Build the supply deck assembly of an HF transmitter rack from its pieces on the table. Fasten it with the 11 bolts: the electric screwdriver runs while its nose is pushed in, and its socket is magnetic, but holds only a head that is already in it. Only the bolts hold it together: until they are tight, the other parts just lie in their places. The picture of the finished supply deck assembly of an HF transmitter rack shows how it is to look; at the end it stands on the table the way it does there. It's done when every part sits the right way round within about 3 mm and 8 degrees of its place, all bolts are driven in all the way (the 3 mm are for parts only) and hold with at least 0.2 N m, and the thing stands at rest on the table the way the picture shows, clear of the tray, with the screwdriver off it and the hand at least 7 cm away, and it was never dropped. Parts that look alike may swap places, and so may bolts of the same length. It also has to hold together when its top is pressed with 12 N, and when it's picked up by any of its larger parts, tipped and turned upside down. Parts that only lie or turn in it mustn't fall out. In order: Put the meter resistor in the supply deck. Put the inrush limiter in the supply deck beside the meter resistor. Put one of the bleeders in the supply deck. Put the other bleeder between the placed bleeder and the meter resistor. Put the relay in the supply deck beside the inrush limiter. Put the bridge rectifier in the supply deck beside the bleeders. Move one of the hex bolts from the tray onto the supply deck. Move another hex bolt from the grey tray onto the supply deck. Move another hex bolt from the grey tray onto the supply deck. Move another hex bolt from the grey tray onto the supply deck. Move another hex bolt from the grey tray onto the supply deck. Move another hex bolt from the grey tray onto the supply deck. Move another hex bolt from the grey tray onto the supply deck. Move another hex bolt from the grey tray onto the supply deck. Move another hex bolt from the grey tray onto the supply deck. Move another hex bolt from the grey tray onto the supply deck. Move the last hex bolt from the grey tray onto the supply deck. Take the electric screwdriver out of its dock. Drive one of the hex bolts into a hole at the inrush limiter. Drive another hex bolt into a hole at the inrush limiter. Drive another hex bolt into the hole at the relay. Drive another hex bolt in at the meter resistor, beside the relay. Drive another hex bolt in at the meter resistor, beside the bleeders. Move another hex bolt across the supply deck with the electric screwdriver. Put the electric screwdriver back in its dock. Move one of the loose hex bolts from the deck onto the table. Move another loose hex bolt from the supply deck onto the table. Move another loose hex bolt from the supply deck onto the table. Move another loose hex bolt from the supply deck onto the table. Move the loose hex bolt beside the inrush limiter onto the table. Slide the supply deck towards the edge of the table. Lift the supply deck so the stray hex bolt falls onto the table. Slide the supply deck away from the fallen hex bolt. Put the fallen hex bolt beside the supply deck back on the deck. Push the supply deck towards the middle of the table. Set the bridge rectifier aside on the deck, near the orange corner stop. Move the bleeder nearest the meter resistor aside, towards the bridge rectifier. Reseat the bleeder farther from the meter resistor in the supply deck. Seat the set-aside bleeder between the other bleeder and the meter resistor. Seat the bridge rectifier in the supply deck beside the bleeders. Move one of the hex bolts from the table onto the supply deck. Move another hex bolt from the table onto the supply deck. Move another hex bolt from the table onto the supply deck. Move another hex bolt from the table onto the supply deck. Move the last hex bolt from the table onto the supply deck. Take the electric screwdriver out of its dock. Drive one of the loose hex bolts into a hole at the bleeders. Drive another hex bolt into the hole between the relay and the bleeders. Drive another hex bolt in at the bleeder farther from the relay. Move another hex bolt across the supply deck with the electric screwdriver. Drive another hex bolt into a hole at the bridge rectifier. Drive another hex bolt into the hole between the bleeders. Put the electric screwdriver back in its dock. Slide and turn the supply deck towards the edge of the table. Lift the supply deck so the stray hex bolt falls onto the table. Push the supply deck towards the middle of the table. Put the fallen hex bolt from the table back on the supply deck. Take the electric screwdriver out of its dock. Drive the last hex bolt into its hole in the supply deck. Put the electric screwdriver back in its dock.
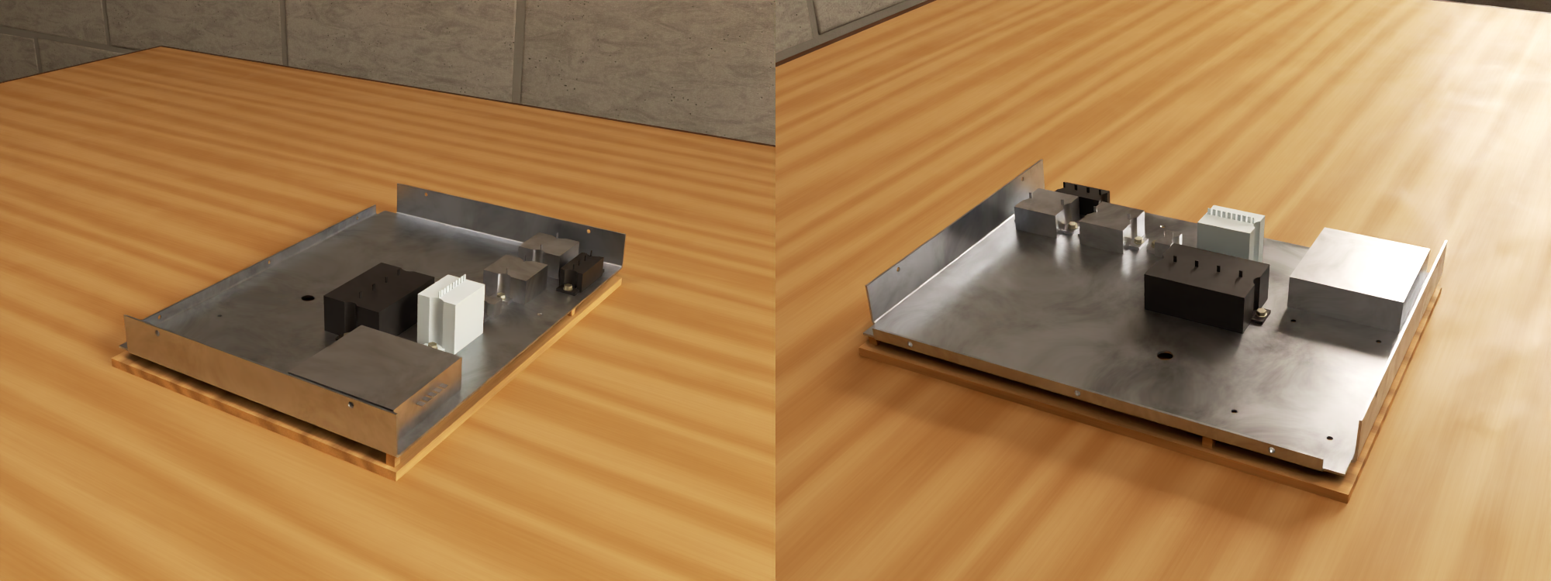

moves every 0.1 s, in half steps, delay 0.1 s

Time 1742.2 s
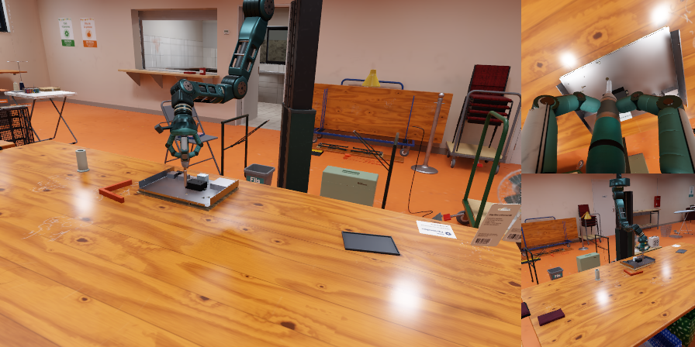C520 R439589524501600498479502598024t500479635i518510634m483510634e475532593

R461482566m517498489
R453490575m517498489
R450496581m517498489
R444496583m517498489
